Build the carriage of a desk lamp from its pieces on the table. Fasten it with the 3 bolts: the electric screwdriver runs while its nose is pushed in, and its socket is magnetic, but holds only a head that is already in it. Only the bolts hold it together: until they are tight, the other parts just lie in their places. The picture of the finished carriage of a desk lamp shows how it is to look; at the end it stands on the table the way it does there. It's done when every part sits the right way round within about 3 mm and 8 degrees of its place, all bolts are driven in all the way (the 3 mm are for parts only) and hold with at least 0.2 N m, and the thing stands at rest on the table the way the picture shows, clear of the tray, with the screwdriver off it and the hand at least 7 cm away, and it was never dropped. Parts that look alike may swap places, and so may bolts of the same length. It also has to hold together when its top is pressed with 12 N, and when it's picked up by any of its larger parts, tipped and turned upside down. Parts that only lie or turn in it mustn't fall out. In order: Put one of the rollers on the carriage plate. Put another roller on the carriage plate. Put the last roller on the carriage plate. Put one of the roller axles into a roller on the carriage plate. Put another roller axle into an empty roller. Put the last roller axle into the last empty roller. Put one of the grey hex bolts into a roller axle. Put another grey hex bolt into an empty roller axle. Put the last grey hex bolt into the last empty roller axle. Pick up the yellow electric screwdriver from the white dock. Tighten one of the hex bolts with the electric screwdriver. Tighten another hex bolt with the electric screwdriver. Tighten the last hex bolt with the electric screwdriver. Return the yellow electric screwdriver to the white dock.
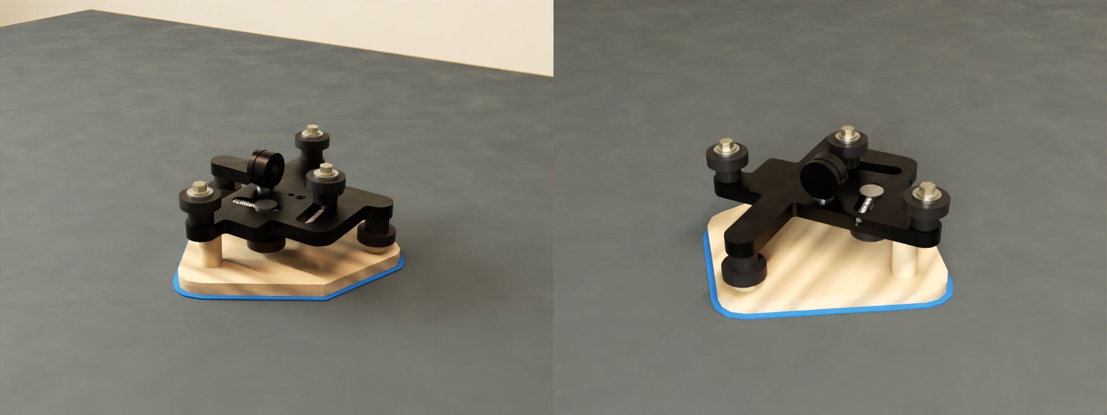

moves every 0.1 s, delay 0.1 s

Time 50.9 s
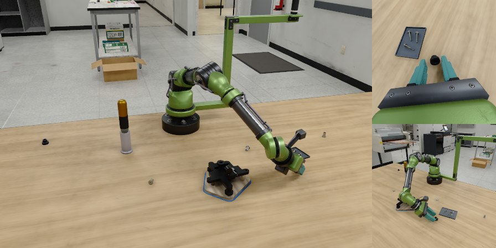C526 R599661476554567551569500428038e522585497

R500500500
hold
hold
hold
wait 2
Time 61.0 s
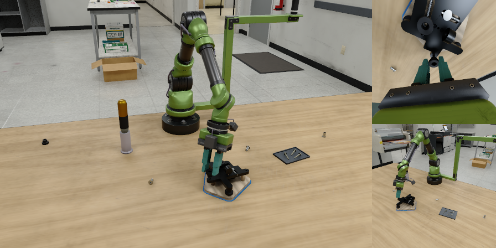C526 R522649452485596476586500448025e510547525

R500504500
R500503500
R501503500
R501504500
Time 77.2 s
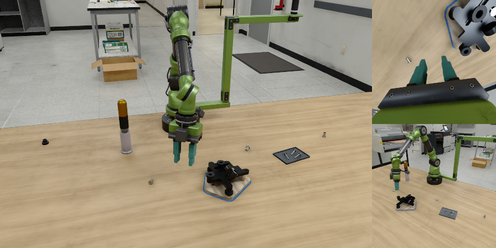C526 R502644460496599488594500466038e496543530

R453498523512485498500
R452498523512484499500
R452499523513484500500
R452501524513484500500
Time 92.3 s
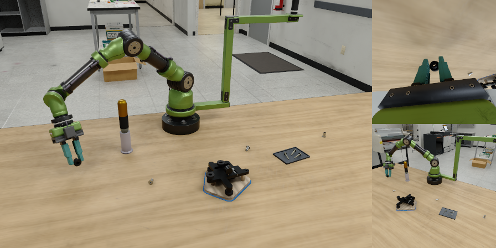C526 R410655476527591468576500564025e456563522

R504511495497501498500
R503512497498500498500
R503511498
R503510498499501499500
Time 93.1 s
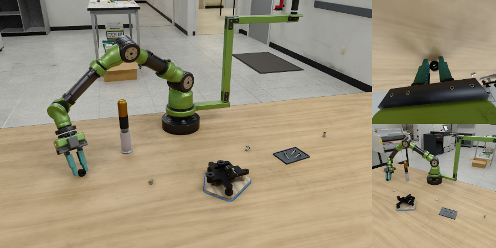C526 R414663472532586461578499563025e453568520

hold
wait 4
R500499500500500500515
R500499500500500500513
hold
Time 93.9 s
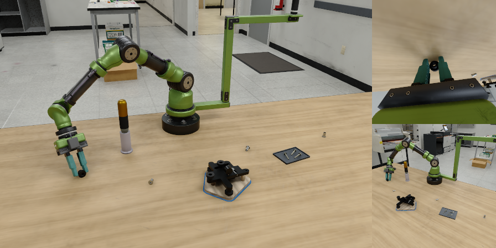C526 R414664472532586460578500562025e453568520

hold
hold
hold
hold
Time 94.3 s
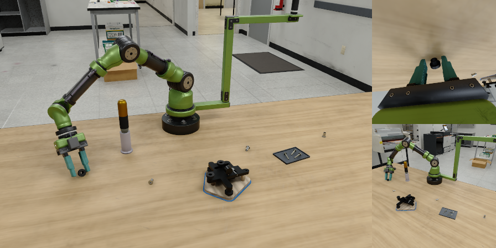C526 R414664472532586460578500562038e453568520

R500500500502500501500
R500499500504500503500
R501498499507500506500
R500498500511500509500
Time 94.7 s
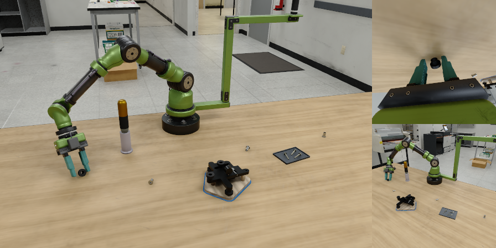C526 R414664472530588463578500562038e454568519

R500498499513500510500
R500499499514500511500
R501499499515500512500
R501499499515500512500
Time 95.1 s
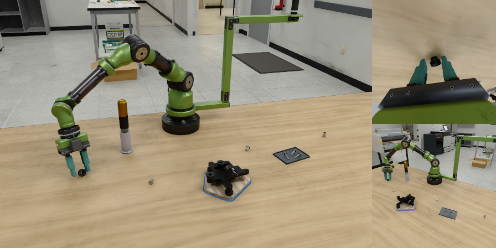C526 R414663472516597480578500563038e463566514

R501499499515500512500
R501499500515500512500e527511480
R501499499515500512500
R500499499515500512500
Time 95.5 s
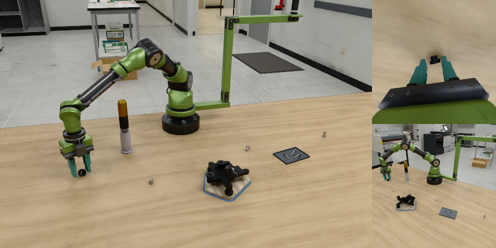C526 R414662471500600500578500563038e475569506

R500499499515500512500
R501500499515500512500
R501500499514500511500
R500499499514500511500
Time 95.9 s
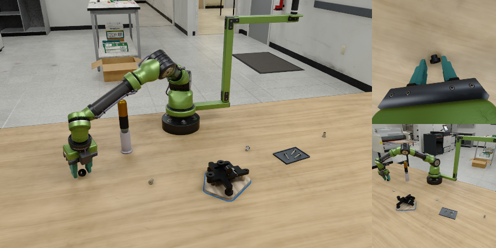C526 R414662471481595523578500563038e484577498

R500499499515500512500
R501499499515500512500
R501499500514500511500
R501499500512500510500
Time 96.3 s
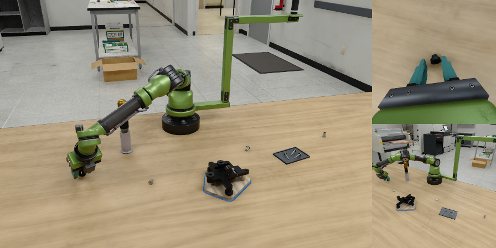C526 R415661471463581546578500562038e491588492

R501500499510500508500
R500500500507500506500
R500500500505500503500
R500500500503500502500
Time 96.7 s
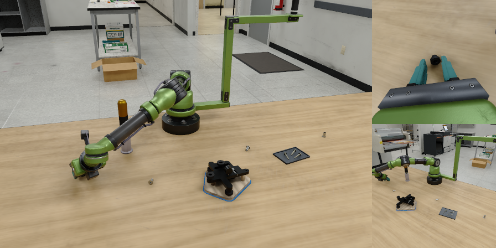C526 R415661470455569557578500562038e493596490

hold
R500500500
hold
hold
hold
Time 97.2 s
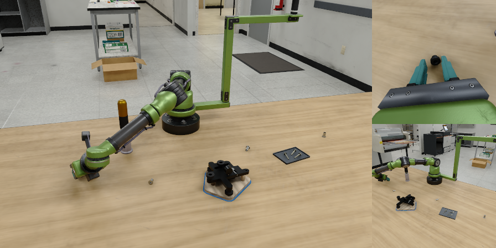C526 R415661470453565559578500562038e493598490

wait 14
R500500501
R499501502500498500500
R499501502500496500500
R499502504500495500500
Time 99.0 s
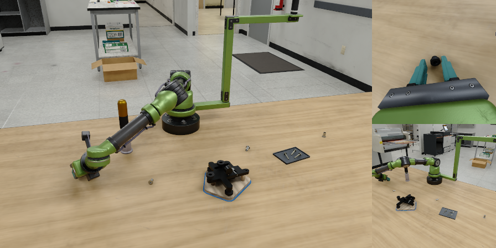C526 R415661471452565558577500564038e494597490

R499502505500494500500e512496501
R499503503500495500500
R500503501500497500500
hold
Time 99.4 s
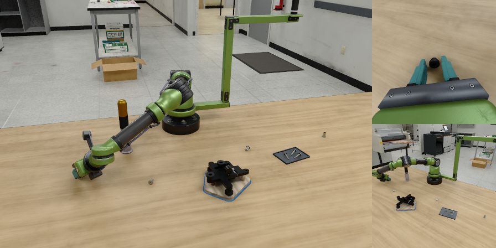C526 R414662473447565555572500569038e498596490

R500501500
R500500501500500500462
hold
R500500500
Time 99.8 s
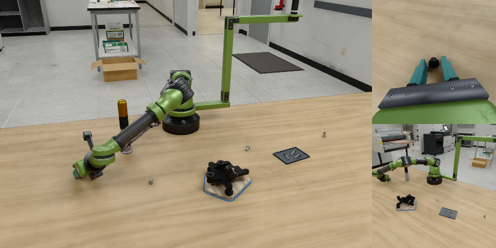C526 R414663473447565554571500570038e498596490

hold
hold
hold
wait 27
R500498500
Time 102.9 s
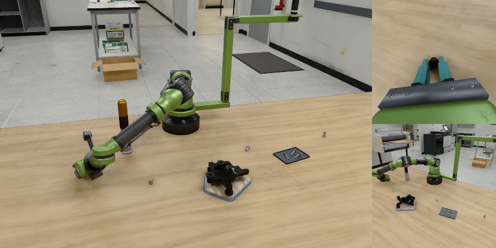C526 R414663473447565554571500570025e498596490

R499493500
R503487500500500499500
R511481500499499498500
R523477501497498498500
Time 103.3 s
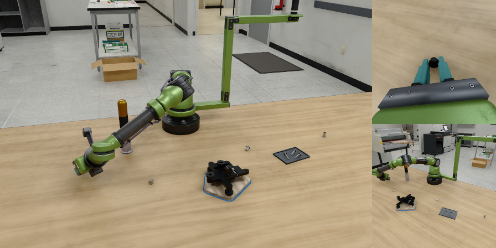C526 R415659473448566554571499570025e499593490

R535478503496498496500
R543480504495497495500
R545481505495497494500e532466522
R546481507495497493500
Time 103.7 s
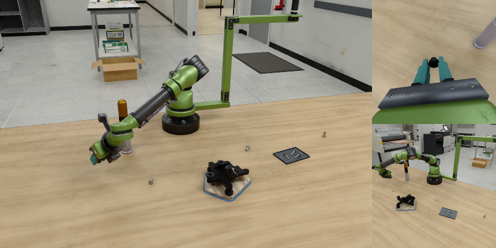C526 R432649474449573546568501574025e510579497

R547482508495497493500
R548484508495497493500e524468532
R548486510494496493500
R548487511494496492500
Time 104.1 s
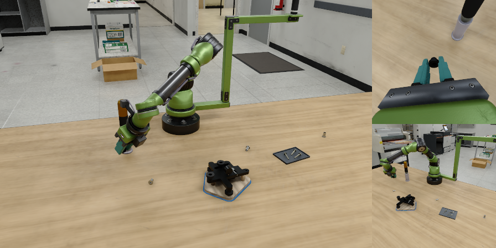C526 R452641478455582536563500577025e522564510

R547487511494496491500e510471539
R548488511494495490500
R549491510493494489500
R550493508492494488500e493476540
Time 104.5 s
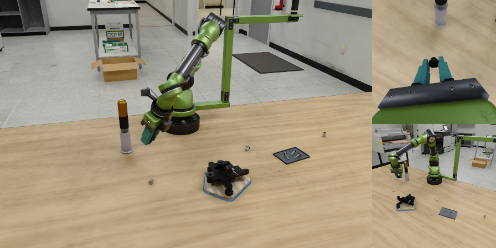C526 R474636483465590524557500582025e527551528

R551495504492494486500
R552499499493493486500
R553503493493493486500
R552506487492493486500e497497507
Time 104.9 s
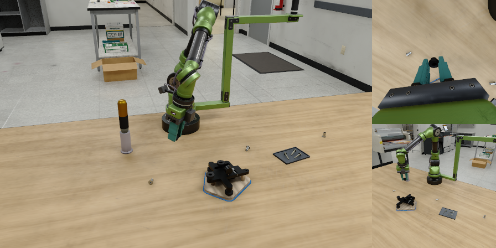C526 R497635483482598510548500588025e522542544

R550508483493494486500
R549510480494494487500
R548511480495494488500
R548512481495495489500
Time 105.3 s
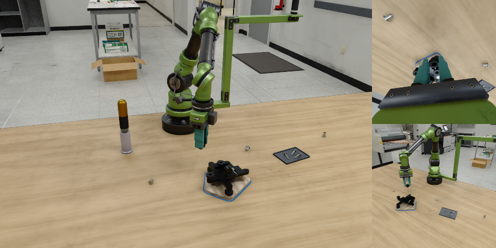C526 R519639476501600500539500592025e523542544

R548514481495495489500
R546514482496495490500e514512486
R542511484497496491500
R537510487497497492500
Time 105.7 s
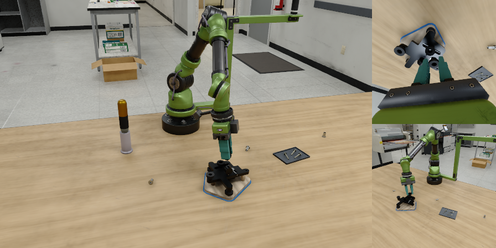C526 R537644469515599495533500594025e528546538

R530509489497497493500
R522507492498498495500
R514504495499499497500
R508501497
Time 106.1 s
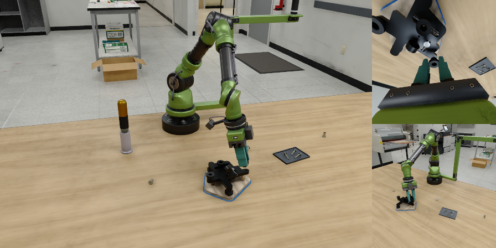C526 R552648465526596493529499596025e531549534

hold
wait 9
R500501500
R500503500
R500504500
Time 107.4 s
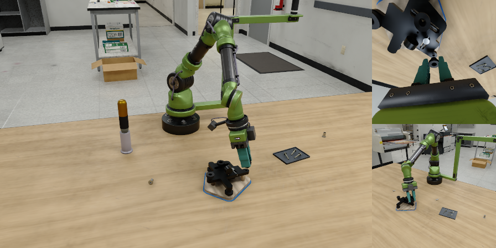C526 R553648464527596492529500596025e532550533

R499504500
R499505500
R499505500
R499504500
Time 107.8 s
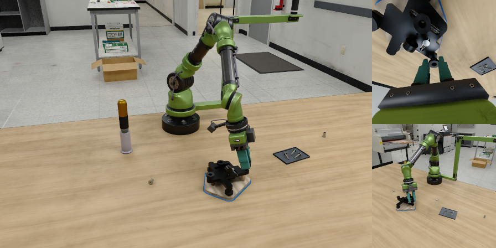C526 R553650464527596493528500596025e532551532

R500503500
R500503500
R500503500
hold
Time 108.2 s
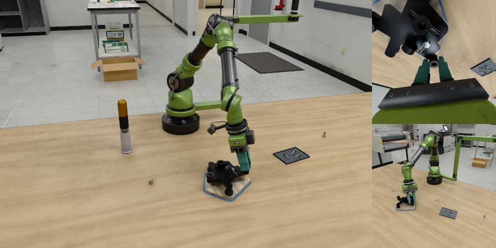C526 R553652464527596492529500596025e533551532

R500500500
hold
hold
R500500500
hold
hold
hold
R500500500500500500514
R500500500500500500509
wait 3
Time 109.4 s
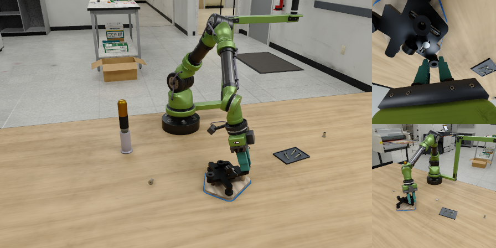C526 R553652464527596492529500596032e532551532

hold
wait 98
R500497500
R500493501
R501488504500498502500
